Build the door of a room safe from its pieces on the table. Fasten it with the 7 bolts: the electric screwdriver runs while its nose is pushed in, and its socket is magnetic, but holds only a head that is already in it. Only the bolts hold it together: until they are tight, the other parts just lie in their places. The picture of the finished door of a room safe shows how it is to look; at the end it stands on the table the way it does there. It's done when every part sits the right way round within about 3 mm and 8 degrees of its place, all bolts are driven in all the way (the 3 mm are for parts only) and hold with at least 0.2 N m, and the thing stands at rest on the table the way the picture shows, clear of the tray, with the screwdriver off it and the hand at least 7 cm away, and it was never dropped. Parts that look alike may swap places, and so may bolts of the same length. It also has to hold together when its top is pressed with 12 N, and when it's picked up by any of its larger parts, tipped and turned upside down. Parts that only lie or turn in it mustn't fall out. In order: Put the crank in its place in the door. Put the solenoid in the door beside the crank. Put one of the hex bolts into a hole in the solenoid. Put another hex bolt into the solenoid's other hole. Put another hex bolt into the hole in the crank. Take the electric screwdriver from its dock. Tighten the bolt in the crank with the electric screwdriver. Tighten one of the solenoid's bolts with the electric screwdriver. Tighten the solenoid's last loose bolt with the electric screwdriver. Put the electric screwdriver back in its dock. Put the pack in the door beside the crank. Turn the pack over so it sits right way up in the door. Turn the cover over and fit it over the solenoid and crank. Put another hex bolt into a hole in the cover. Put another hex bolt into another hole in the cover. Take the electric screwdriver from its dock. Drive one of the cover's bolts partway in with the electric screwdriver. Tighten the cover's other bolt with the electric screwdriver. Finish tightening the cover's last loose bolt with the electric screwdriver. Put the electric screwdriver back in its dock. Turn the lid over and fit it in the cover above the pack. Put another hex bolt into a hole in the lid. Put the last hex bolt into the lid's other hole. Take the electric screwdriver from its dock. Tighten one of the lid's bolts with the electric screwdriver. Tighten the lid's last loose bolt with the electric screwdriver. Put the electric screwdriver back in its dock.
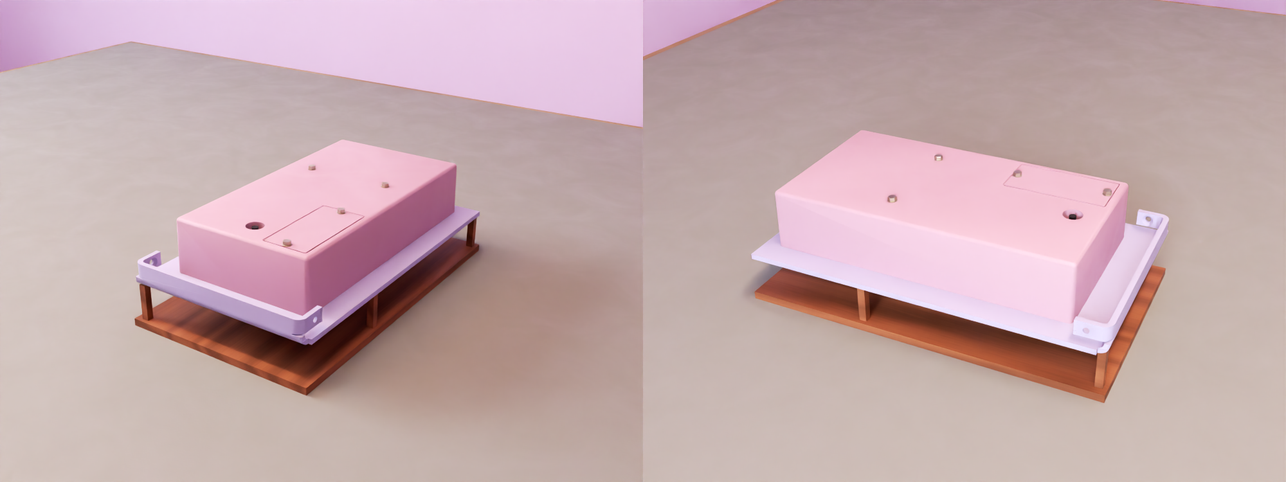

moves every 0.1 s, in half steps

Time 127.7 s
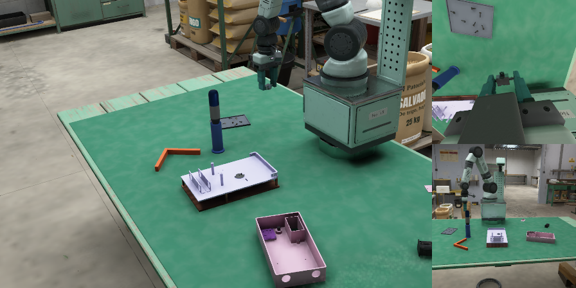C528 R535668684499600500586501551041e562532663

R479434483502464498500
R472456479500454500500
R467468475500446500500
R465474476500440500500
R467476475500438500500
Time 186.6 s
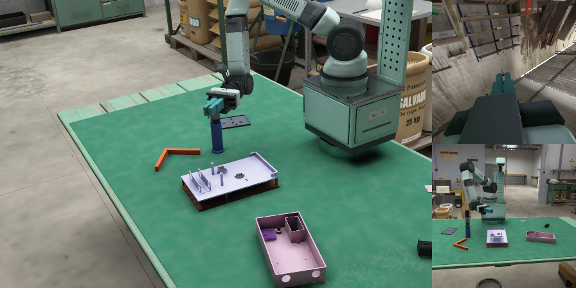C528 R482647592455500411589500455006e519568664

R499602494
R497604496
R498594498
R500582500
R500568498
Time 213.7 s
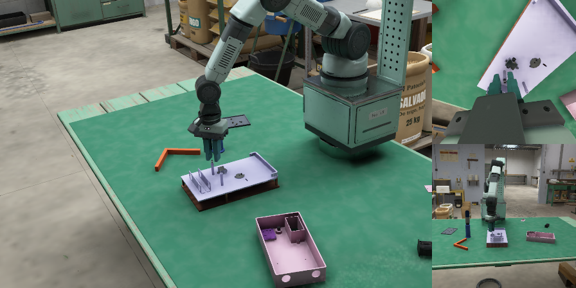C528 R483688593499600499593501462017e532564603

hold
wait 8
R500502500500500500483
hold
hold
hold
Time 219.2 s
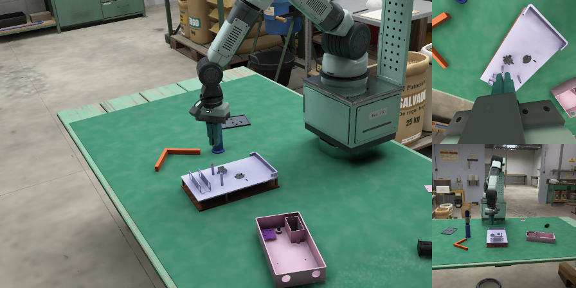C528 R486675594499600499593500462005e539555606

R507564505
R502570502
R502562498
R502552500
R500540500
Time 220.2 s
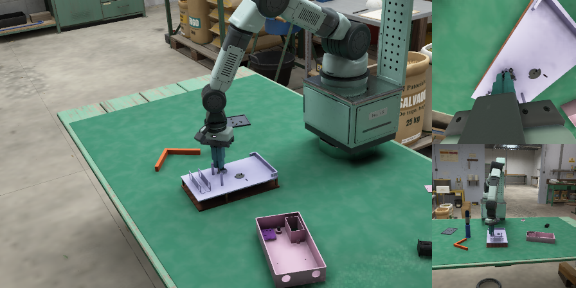C528 R488696595500600499593500462005e530568603

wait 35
R500504500498502502500
R500506500497502505500
hold
hold
hold
hold
hold
hold
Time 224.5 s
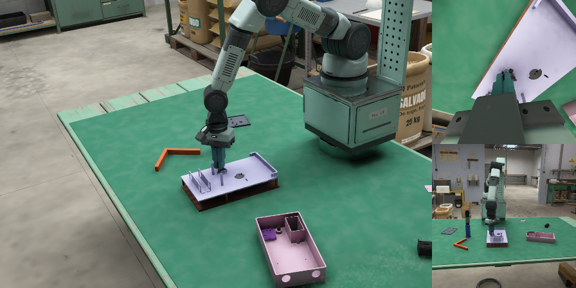C528 R488697595498600498592501461005e529567604

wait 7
R500502500498500502500
R500502500496500503500
R500502500
hold
R500504500
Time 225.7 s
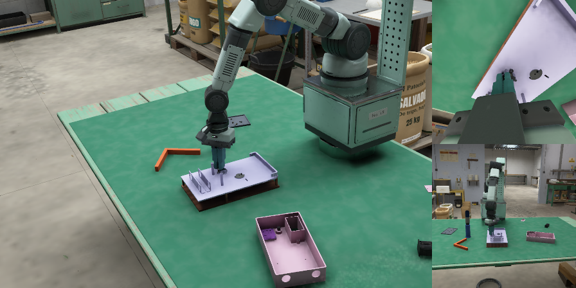C528 R488697595496600496592502461005e529567605

hold
R500504500
hold
R500502500
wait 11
Re515508469
hold
hold
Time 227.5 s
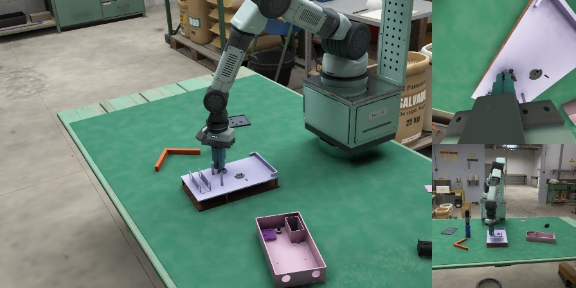C528 R488697595497600496592502461005e531568601

hold
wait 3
R498502500498498498500
hold
R500502500498498502500
R500502500500500502500
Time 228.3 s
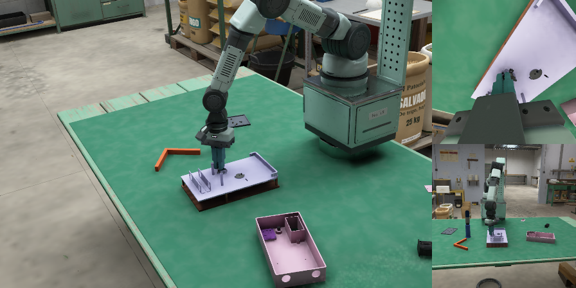C528 R488697595497600495593501463005e530568602

R502502500504500497500
R502502502504500497500
R500502502499502504500
hold
R498502500504500497500
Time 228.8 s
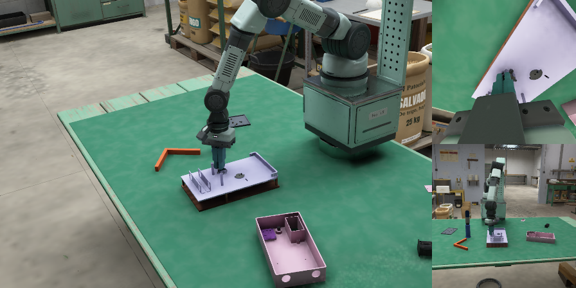C528 R488697595495600496592503462005e530568602

R498502500503498493500
R498502498496498499500
R500502500496500503500
R502502500503504504500
hold
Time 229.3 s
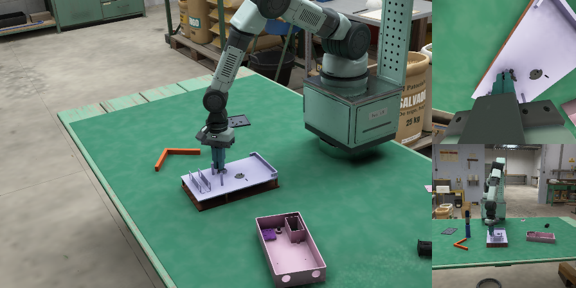C528 R487697595497600497592502461005e531568601

hold
hold
hold
hold
Re509506482
hold
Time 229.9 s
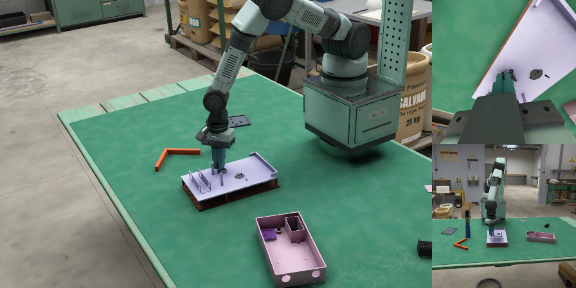C528 R488697595496600497592502461005e532569599

hold
hold
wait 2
R500502498500502502500
R500502498501504504500
R502502498
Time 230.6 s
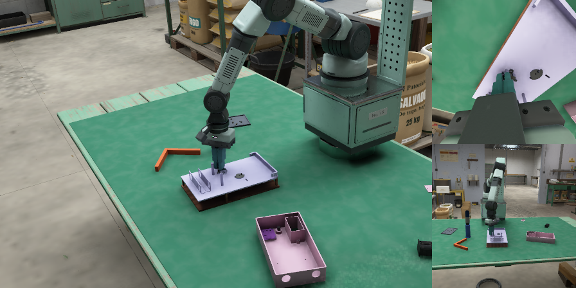C528 R488697595495600498591503460005e533569597

R502502498496502503500
R502502498496498499500
R502502500497496496500
R502502500499494496500
R500502502499496496500
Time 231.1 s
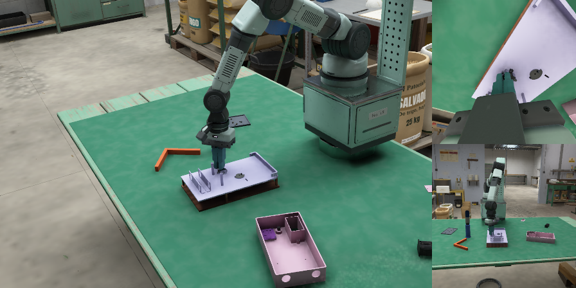C528 R488697595496600496592502462005e532568599

R500502502501498496500
R498502500
R500502498502502502500
R500502498501506506500
R500500498499502504500
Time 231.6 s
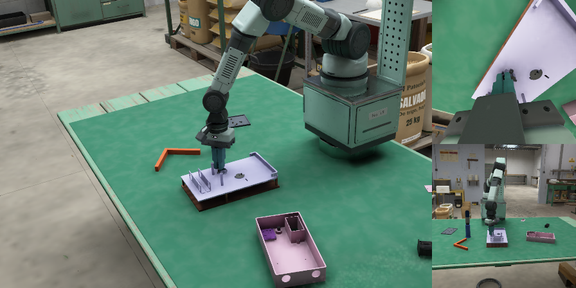C528 R488697595496600497592502461005e532569598

R500500498498498500500
R500502500498496498500
hold
hold
hold
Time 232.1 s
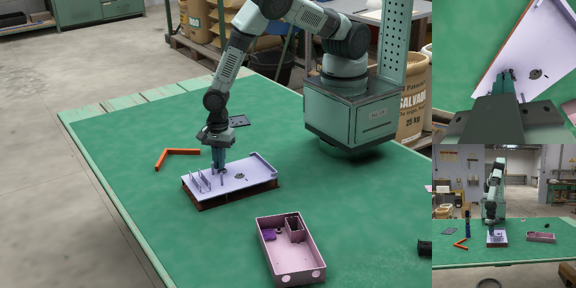C528 R488697595496600495593502462005e531568599

Re505502491
hold
hold
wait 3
R500500500
R500494500502502500500
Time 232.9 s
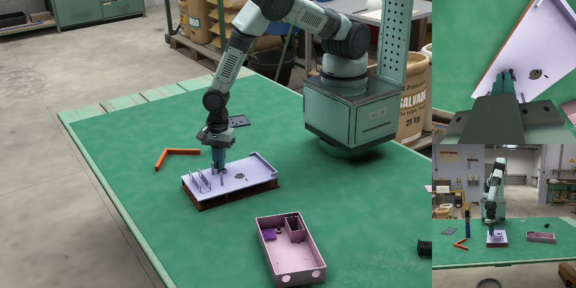C528 R488697595496600496593502462005e532569598

R500490500
R500490500502502500500
R500492502502502500500
hold
hold
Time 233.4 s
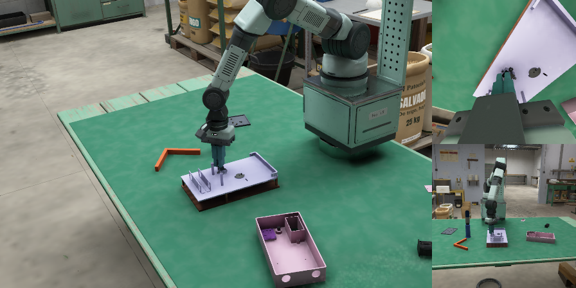C528 R488695595497600497592502461005e534568597

hold
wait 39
R500504498502502500500
R500506498504502499500
R500508498506500499500
R500506498504500497500
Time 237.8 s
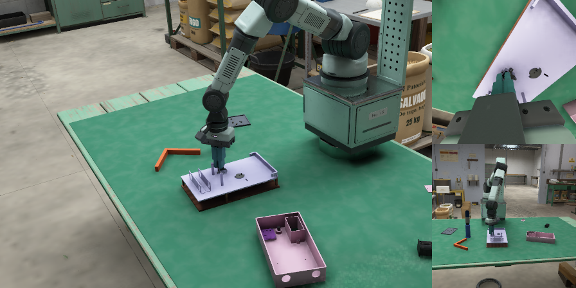C528 R488696595497600500592502460005e534569594

hold
hold
hold
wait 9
R500500502500502502500
R500500502500504502500
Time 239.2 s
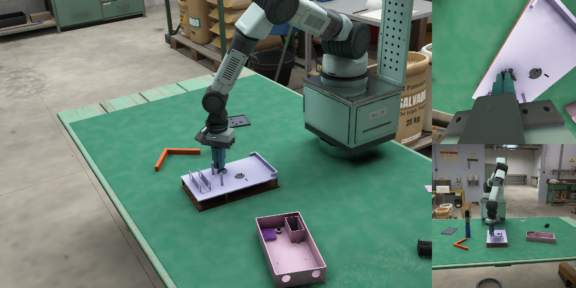C528 R488697595497600500591502459005e535570594

hold
hold
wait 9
R500502500500502500500
hold
R500502500
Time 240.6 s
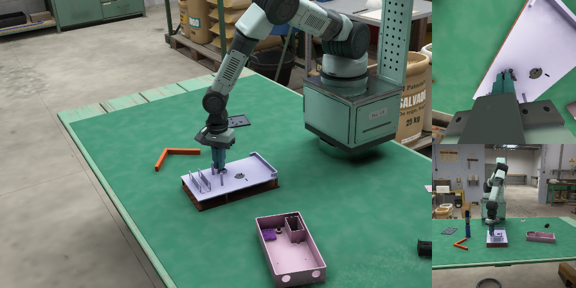C528 R488697595497600500591503458005e535570594

R500502500
R500504500
hold
R500502500
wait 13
Re505504493
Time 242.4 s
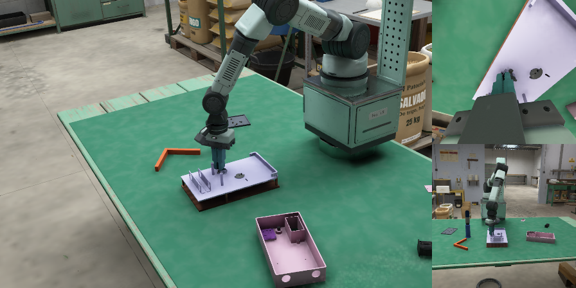C528 R488697595497600500591502458005e534571594

hold
hold
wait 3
R500502500500500502515
R500500500500500502506
hold
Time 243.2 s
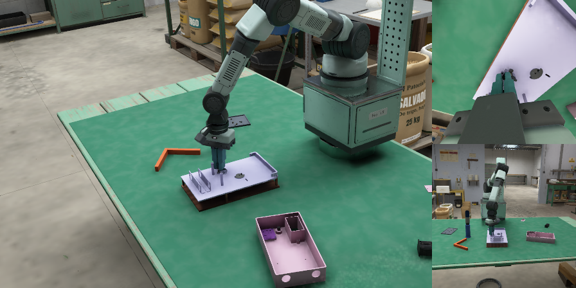C528 R488697595497600500591503458011e535571593

hold
hold
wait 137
R500500500
R500486500
R498468500
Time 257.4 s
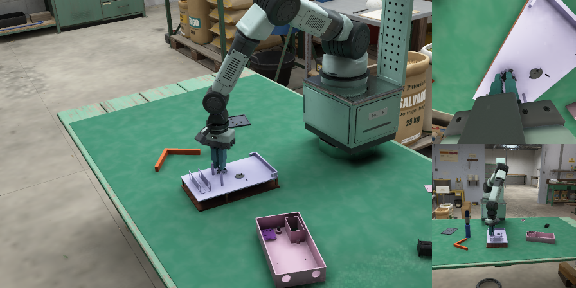C528 R488696595497600501591503458011e536570593

R498444500
R498426500500500498513
R498412500
R498402502500500500500
R501398508500498500500
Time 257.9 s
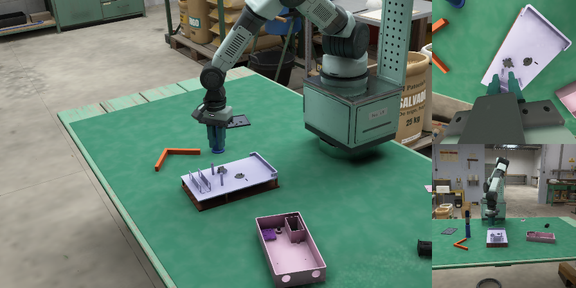C528 R487676595497600500591503458024e545558595

R504398520500496500500
R503412542498488500500
R502426567496482501500
R501442585496476501500
R502456589498474500500
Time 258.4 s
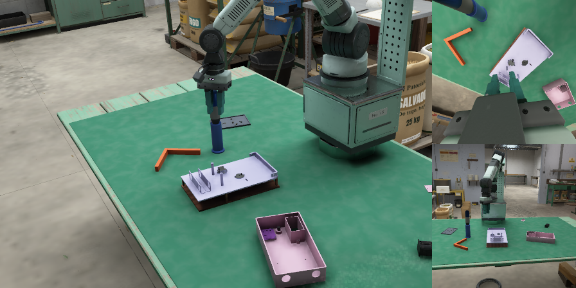C528 R488653608496600497595503470024e553543608

R501462595498472498500
R499466600496472499500
R502470601496472501500
R508474600496470499500
R512482601494468499500
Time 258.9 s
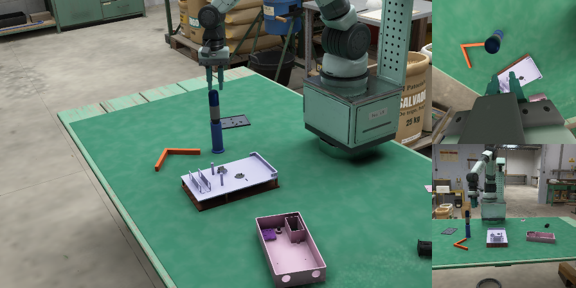C528 R489644635498600492600502496024e553536626

R516492601494468499500
R520498602494468499500
R523500604495468497500
R525506605495466497500
R526514599495466497500
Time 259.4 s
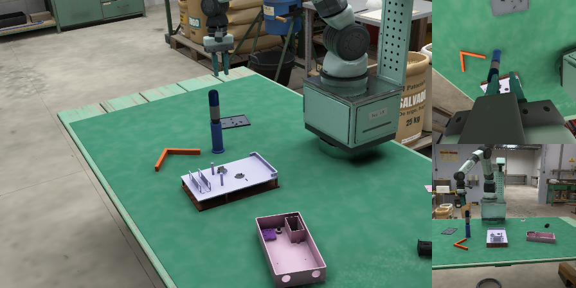C528 R494643660502599487597501523024e550535641

R530524598495468497500
R531532594495468497500
R533538592496468499500
R535542593496468499500
R535550585497472496500
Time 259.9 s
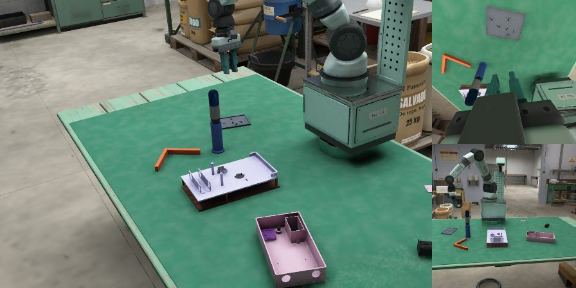C528 R503652688509598484584502554024e542541655

R534562579497474496500
R524576557500480498500
R518592535500486498500
R509600515
R503602504
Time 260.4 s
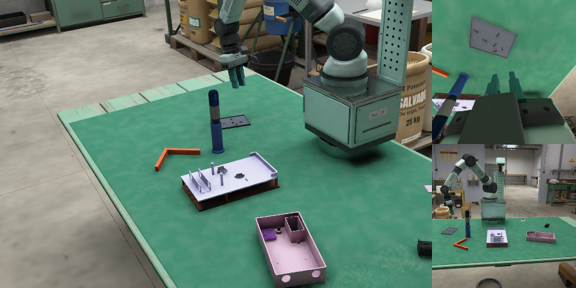C528 R509674702514598484575501566024e531554669

R502590498
R503584495
R502570498
R502558498
R502544498
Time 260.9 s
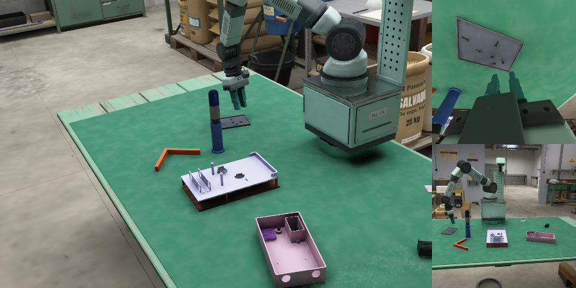C528 R509695701514598484575500566024e523567676

R502532500
R500518500
hold
hold
hold
R500500500
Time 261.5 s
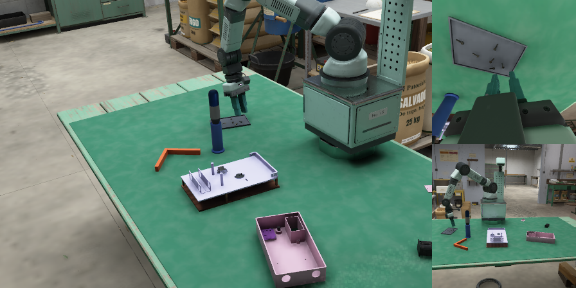C528 R510700701514598484575500566024e522570677

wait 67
R500506498500500500487
R501518496
R503528495
R505532495
R505530495
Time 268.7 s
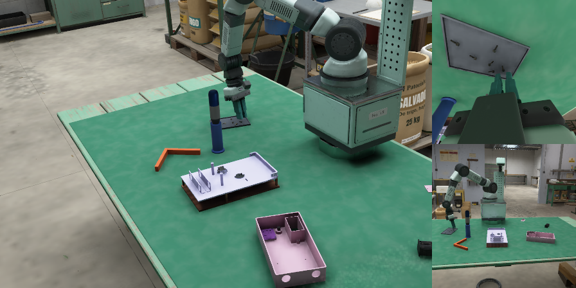C528 R510705700514598484575500566011e520574679

R504524497
R502516500
hold
hold
hold
hold
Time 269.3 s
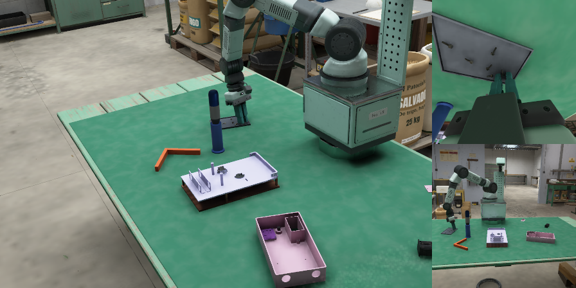C528 R511709700514598484575500566011e519577680

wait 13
R502502498
hold
R502502498
R500502500
R500504500
R500504500
hold
hold
R500502500
hold
R500502500500500500489
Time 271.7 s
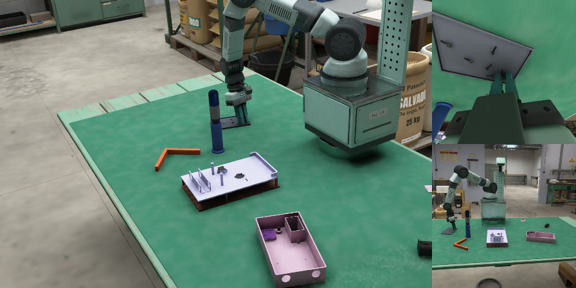C528 R511709699514598484575500566011e519577680

hold
hold
hold
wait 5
Re506498509
hold
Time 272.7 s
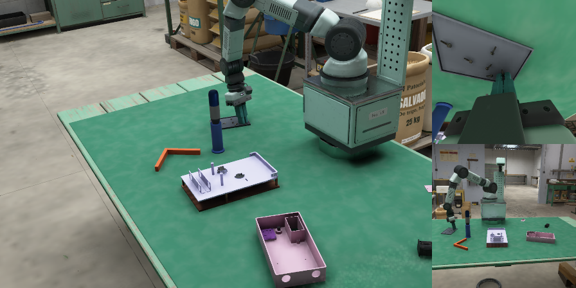C528 R511709699514598484575500566006e520577680

hold
hold
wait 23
R500496500
R500480500
R500458502
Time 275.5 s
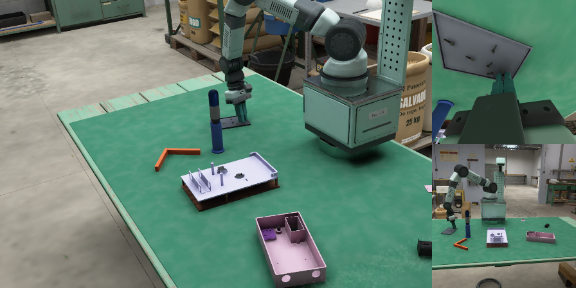C528 R511706699513598484575500566006e521575680

R500436502
R500418500
R498406500
R500400500
R502398500
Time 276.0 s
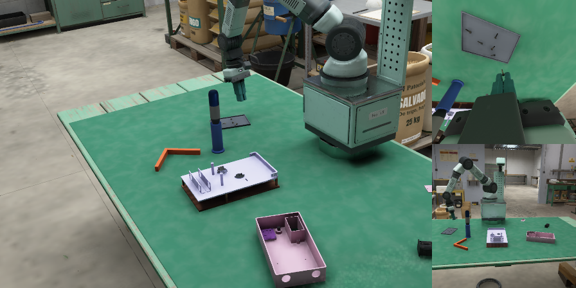C528 R511682699513598484575501566006e529559673

R504396497
R499396496
R497394494
R494396487497502496500
R490402475493508495500
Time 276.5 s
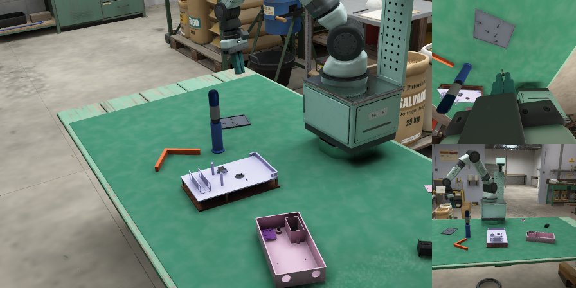C528 R510654697514598483576500565006e542543663

R482406458488514490500
R477418441481520487500
R473426428477526486500
R469432418473528485500
R466436413471530485500
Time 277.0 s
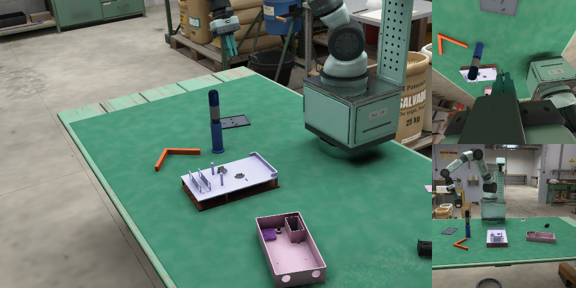C528 R504633679519590462588501548006e547538658

R465442409469530485500
R464450403465532488500
R466464398461532489500
R465476393455534490500
R464484389452536490500
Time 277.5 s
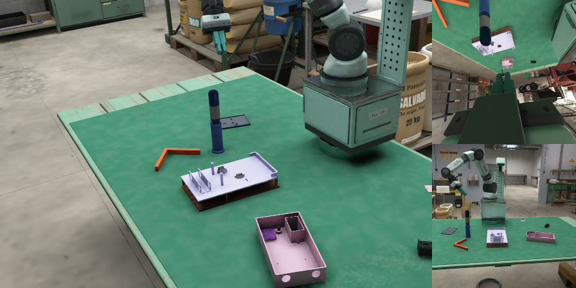C528 R495622652512569429598502519006e546539656

R466490390452536494500
R467496394455534498500
R467502394455534500500
R472512397458534501500
R478528402464532502500
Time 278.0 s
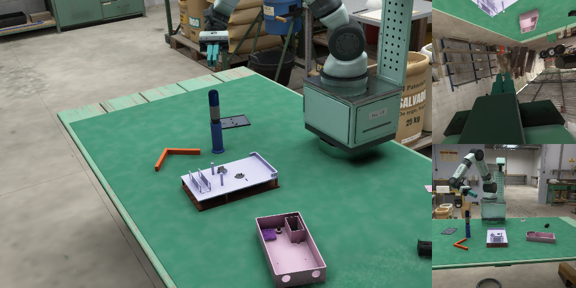C528 R487622624488535407599502488006e543540655

R483540407470530503500
R486548411472530505500
R488552411472530505500
R489550417475528507500e441550474
R490556421477526508500
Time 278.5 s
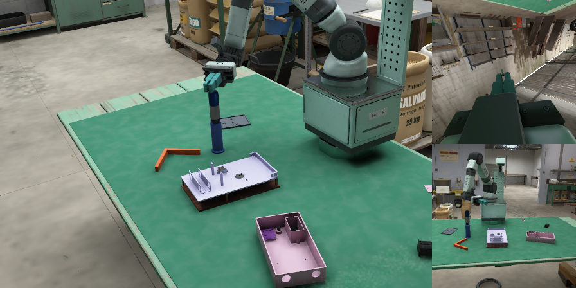C528 R483634601463510408593501463006e532549650

R491570428479522508500
R494584444483518505500
R496596466491512504500
R499604482496506503500
R503606491498502500500
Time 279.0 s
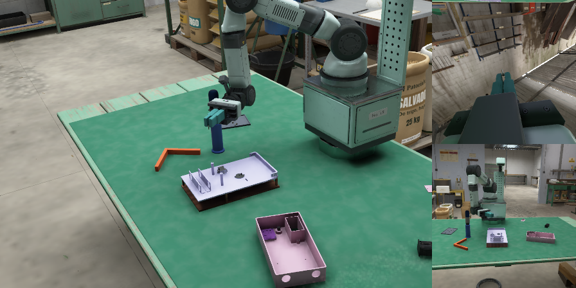C528 R482658590452498412588501452006e513575646

R504602497
R502588500e470588493
R500574500
R500558500
R500546500
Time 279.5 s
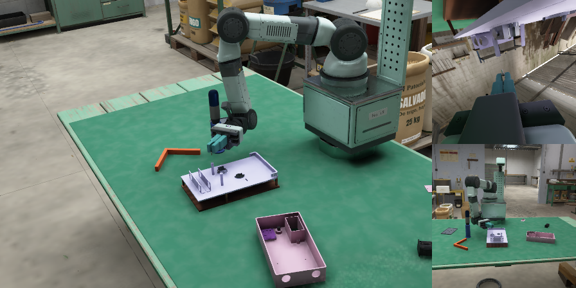C528 R482678590452498412588500452006e505597645

R500534500
R500522500
R500510500
hold
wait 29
R500502500
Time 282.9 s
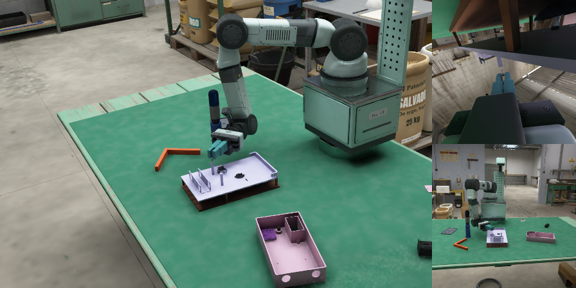C528 R482682590452498412588500452006e505602645

R498504500500500498500
R498506500
R498504500498500498500
hold
hold
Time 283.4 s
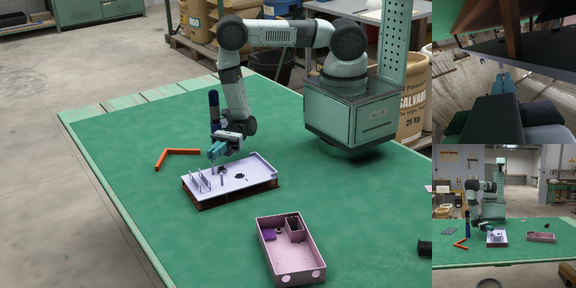C528 R482683590452498412588498452006e504603645

hold
hold
hold
hold
Re501500530
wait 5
